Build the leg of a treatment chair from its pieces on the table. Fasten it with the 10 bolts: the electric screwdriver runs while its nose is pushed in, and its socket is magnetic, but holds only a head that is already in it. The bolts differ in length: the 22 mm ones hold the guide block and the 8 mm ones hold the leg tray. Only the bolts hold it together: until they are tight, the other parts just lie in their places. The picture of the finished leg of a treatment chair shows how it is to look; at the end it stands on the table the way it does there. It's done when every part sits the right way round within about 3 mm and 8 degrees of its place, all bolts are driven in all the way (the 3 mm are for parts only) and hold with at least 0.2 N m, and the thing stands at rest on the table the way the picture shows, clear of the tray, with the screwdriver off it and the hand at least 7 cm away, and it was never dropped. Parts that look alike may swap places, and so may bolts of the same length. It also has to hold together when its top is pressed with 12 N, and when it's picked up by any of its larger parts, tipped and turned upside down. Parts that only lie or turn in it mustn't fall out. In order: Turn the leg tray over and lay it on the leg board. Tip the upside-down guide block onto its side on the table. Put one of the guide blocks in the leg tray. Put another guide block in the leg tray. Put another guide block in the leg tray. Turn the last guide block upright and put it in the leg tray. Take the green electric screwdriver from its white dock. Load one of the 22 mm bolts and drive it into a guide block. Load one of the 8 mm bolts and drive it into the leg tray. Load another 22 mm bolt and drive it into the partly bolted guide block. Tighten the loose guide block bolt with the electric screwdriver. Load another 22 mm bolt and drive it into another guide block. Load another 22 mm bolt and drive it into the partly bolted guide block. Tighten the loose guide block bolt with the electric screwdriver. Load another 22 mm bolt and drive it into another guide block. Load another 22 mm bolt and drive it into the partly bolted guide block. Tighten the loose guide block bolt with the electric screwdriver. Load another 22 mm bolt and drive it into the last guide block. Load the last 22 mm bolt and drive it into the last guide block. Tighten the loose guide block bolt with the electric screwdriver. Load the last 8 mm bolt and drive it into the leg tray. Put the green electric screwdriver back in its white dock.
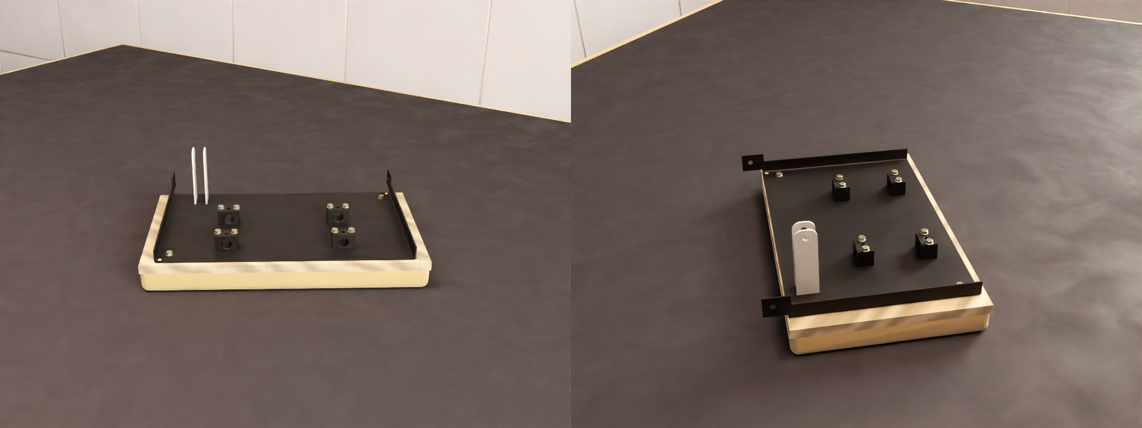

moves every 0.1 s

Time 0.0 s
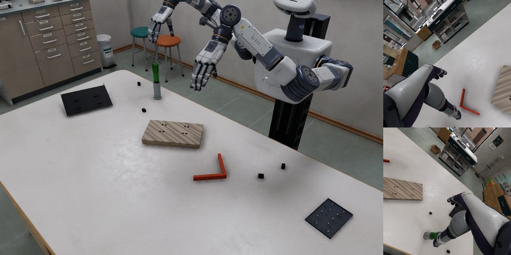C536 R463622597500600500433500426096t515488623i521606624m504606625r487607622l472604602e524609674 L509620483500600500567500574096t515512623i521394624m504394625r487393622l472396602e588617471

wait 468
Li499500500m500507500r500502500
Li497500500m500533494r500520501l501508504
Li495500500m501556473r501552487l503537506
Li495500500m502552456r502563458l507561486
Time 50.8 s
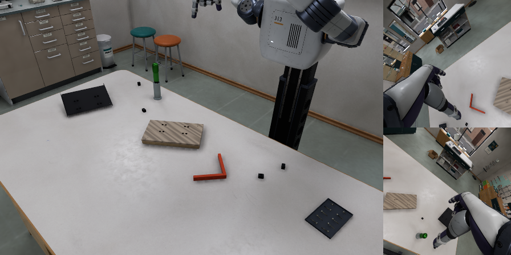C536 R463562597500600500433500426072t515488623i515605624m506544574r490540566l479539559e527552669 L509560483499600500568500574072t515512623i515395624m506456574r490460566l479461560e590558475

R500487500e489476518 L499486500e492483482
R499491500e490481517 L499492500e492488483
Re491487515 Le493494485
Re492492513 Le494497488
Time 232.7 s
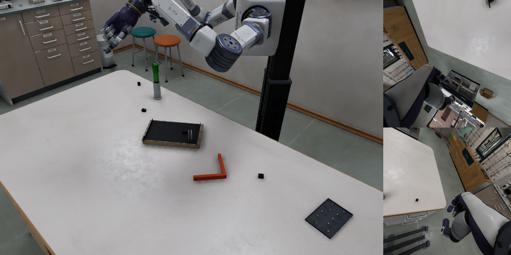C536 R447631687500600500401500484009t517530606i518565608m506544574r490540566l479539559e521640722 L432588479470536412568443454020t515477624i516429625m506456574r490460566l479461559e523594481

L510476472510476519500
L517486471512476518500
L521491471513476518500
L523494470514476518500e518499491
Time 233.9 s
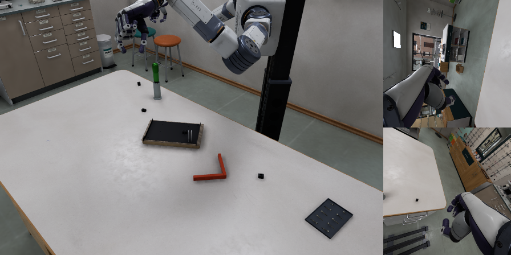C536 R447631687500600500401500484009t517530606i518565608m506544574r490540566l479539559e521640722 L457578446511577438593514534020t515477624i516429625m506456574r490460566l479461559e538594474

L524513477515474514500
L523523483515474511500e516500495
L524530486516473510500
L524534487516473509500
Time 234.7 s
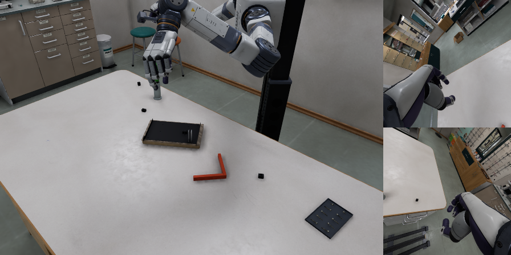C536 R447631687500600500401500484009t517530606i518565608m506544574r490540566l479539559e521640722 L476600435513598486542507591020t515477624i516429625m506456574r490460566l479461559e553594470

L526536487516473509500
L525537491516473508500
L524538496516473505500
L521542505515474501500
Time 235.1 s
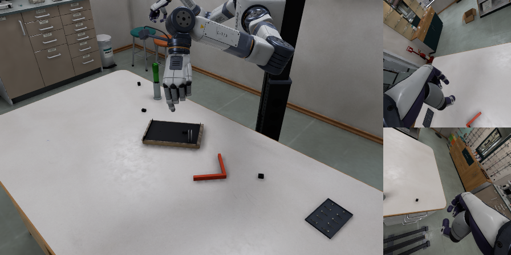C536 R447631687500600500401500484009t517530606i518565608m506544574r490540566l479539559e521640722 L485613432504600508511492599020t515477624i516429625m506456574r490460566l479461559e563591469

L518546514514475497500
L517549520514475494500
L517550523515475492500
L516550523515476492500
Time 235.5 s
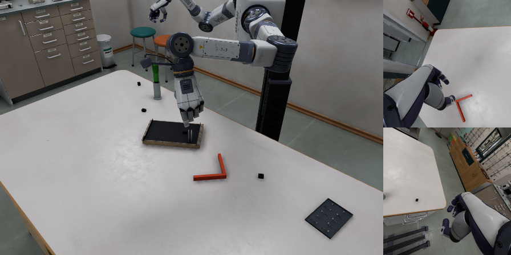C536 R447631687500600500401500484009t517530606i518565608m506544574r490540566l479539559e521640722 L493633440502595530472471592020t515477624i516429625m506456574r490460566l479461559e565591469

L514550523514476492500
L515550523514476491500
L516550524514476491500
L515547528513479490500
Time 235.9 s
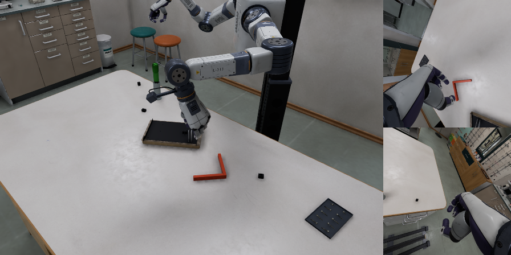C536 R447631687500600500401500484009t517530606i518565608m506544574r490540566l479539559e521640722 L499652450500588548442461571020t515477624i516429625m506456574r490460566l479461559e563592469

L513543532511482487500
L511539538509486483500
L509535542507490481500
L509533546507493479500
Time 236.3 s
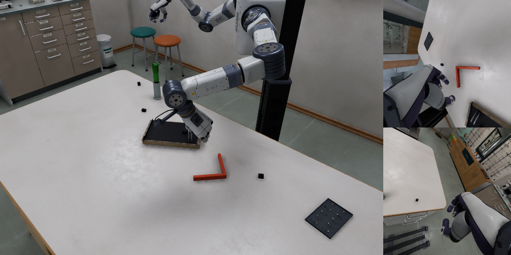C536 R447631687500600500401500484009t517530606i518565608m506544574r490540566l479539559e521640722 L503666462504581558423465553020t515477624i516429625m506456574r490460566l479461559e558598470

L508532548507494478500
L508533547507494478500e472527508
L508533546506493478500e470524510
L507529540505494481500e472518510
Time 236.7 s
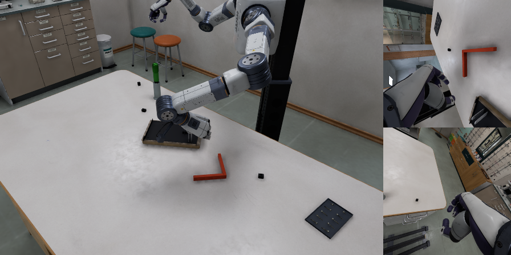C536 R447631687500600500401500484009t517530606i518565608m506544574r490540566l479539559e521639722 L508680483522571567410488543020t515477624i516429625m506456574r490460566l479461559e548608472

L506522532504495485500
L504513520503497490500e485508505
L502506509
hold
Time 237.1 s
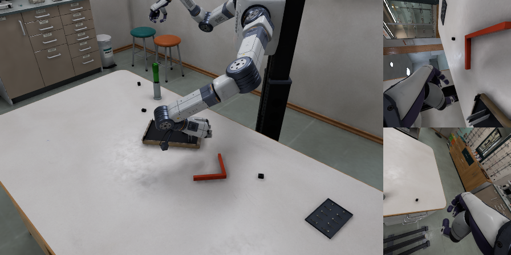C536 R447631687500600500401500484009t517530606i518565608m506544574r490540566l479539559e521640722 L510686492530564571408501538020t515477624i516429625m506456574r490460566l479461559e541612475

hold
hold
hold
B495505505
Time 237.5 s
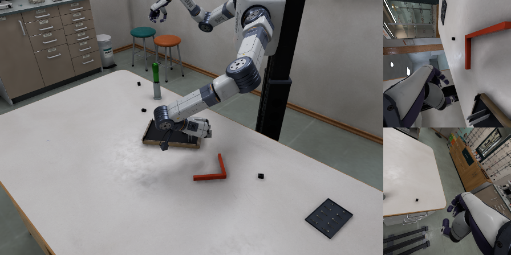C536 R447631687500600500401500484009t517530606i518565608m506544574r490540566l479539559e521640722 L510686492529564571407501538020t515477624i516429625m506456574r490460566l479461559e541612475

B484514516
B473524527
L505501496 B465533536
B460540541
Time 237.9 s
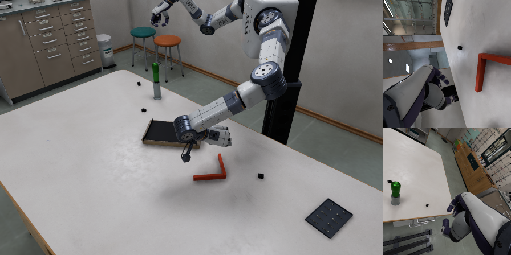C536 R452631669500600500403500477009t517530606i518565608m506544574r490540566l479539559e523640709 L527686478525564572405501532020t515477624i516429625m506456574r490460566l479461559e560612463

B459542543
B464539539
B471534533
B481524523
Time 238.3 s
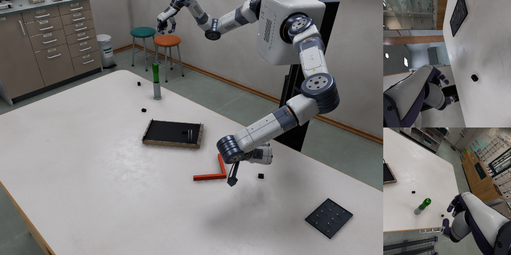C536 R463630635500600501406500466009t517530606i518565608m506544574r490540566l479539559e528640684 L560686455515564575402500520020t515477624i516429625m506456574r490460566l479461559e594612445

B491513513
hold
hold
hold
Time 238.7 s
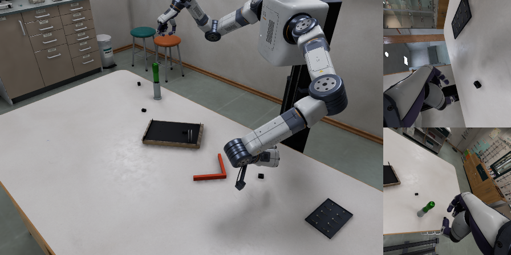C536 R464631629500600500407500464009t517530606i518565608m506544574r490540566l479539559e529640679 L565686452514564576402500518020t515477624i516429625m506456574r490460566l479461559e600612441

hold
hold
hold
hold
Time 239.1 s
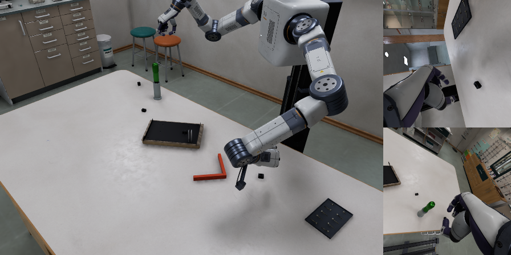C536 R464631629500600500407500464009t517530606i518565608m506544574r490540566l479539559e529640679 L566686451514564575402500518020t515477624i516429625m506456574r490460566l479461559e600612442

hold
hold
hold
hold
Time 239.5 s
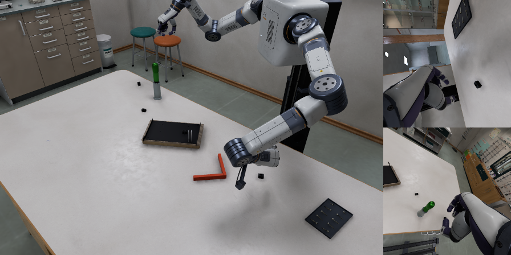C536 R464631629500600500407500464009t517530606i518565608m506544574r490540566l479539559e529640679 L566686452514564575402500518020t515477624i516429625m506456574r490460566l479461559e600612442

hold
hold
hold
hold
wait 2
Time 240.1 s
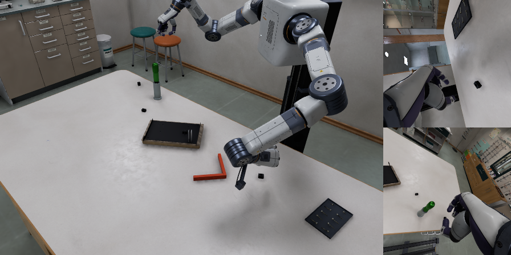C536 R464631629500600500407500464009t517530606i518565608m506544574r490540566l479539559e529640679 L566686452514564575402500518020t515477624i516429625m506456574r490460566l479461559e600612442

L500501500
L500509500
L500519501
L500529501
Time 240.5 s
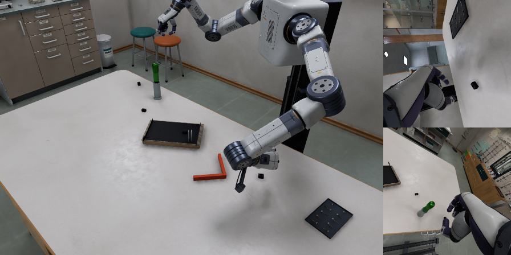C536 R464631629500600500407500464009t517530606i518565608m506544574r490540566l479539559e529640679 L565691452514564575402500518020t515477624i516429625m506456574r490460566l479461559e598613442

L500534501
L500536501
L501533501
L501526500
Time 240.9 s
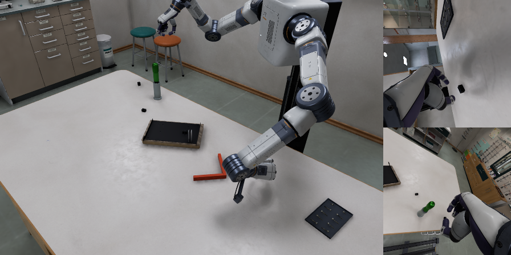C536 R464631629500600500407500464009t517530606i518565608m506544574r490540566l479539559e529640679 L566703452514564576402501518020t515477624i516429625m506456574r490460566l479461559e593621445

L500518500
L500510500
L500504500
hold
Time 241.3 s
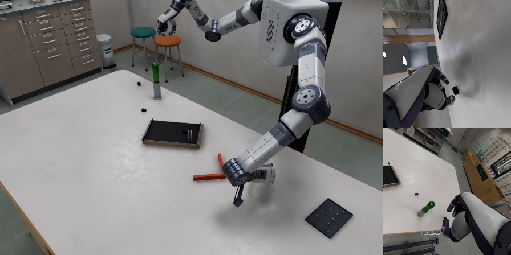C536 R464631629500600500407500464009t517530606i518565608m506544574r490540566l479539559e529640679 L566708452514564575402501518020t515477624i516429625m506456574r490460566l479461559e591624446

hold
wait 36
L500502502
L501505503
L502508506500499500500
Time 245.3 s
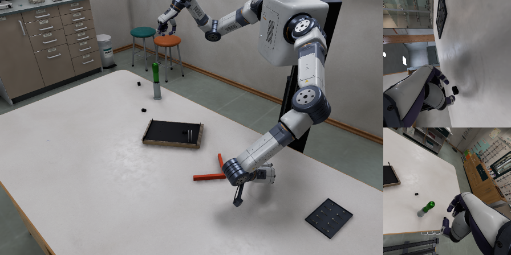C536 R464631629500600500407500464009t517530606i518565608m506544574r490540566l479539559e529640679 L566708453514564575402501518020t515477624i516429625m506456574r490460566l479461559e591624446

L502510507
L502510508
L502508507t500499500
L501506506t501494499i500505499m500500499r500500499
